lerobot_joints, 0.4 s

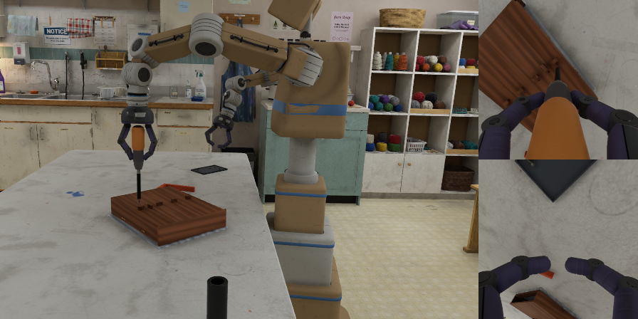R joints 69 64 -84 116 -55 -12 -51, 379 -270 133, 26 36 -90, -96 -4 -29, 14, tips 0 -16 130, 0 15 131. L joints 111 27 -131 63 -70 29 -45, 495 370 228, 1 1 -100, 98 18 1, 23, tips 0 20 146, 0 -20 145. Torso joints 542. Base. Camera 56 1544 506, 11 -97 -23, -99 -12 3
{"right_j1.pos": 68.6, "right_j2.pos": 63.7, "right_j3.pos": -83.6, "right_j4.pos": 116.1, "right_j5.pos": -55.0, "right_j6.pos": -11.5, "right_j7.pos": -51.1, "right_grip.pos": 11, "right_thumb_x.pos": 0.0, "right_thumb_y.pos": -16.0, "right_thumb_z.pos": 130.5, "right_index_x.pos": 0.0, "right_index_y.pos": 14.8, "right_index_z.pos": 131.0, "left_j1.pos": 111.0, "left_j2.pos": 27.4, "left_j3.pos": -131.0, "left_j4.pos": 62.8, "left_j5.pos": -69.5, "left_j6.pos": 29.2, "left_j7.pos": -45.1, "left_grip.pos": 19, "left_thumb_x.pos": 0.0, "left_thumb_y.pos": 19.7, "left_thumb_z.pos": 145.6, "left_index_x.pos": 0.0, "left_index_y.pos": -20.2, "left_index_z.pos": 145.5, "t1.pos": 542.1, "forward.pos": 0.0, "left.pos": 0.0, "turn_left.pos": 0.0}

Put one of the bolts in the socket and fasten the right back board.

{"right_j1.pos": 76.7, "right_j2.pos": 60.8, "right_j3.pos": -88.0, "right_j4.pos": 109.8, "right_j5.pos": -63.4, "right_j6.pos": -8.5, "right_j7.pos": -74.7, "right_grip.pos": 11, "right_thumb_x.pos": 0.0, "right_thumb_y.pos": -16.0, "right_thumb_z.pos": 130.4, "right_index_x.pos": 0.0, "right_index_y.pos": 14.9, "right_index_z.pos": 130.9, "left_j1.pos": 111.4, "left_j2.pos": 27.3, "left_j3.pos": -131.1, "left_j4.pos": 62.7, "left_j5.pos": -69.9, "left_j6.pos": 29.6, "left_j7.pos": -45.3, "left_grip.pos": 7, "left_thumb_x.pos": 0.0, "left_thumb_y.pos": -8.2, "left_thumb_z.pos": 131.7, "left_index_x.pos": 0.0, "left_index_y.pos": 19.7, "left_index_z.pos": 122.4, "t1.pos": 539.8, "forward.pos": 0.0, "left.pos": 0.0, "turn_left.pos": 0.0}
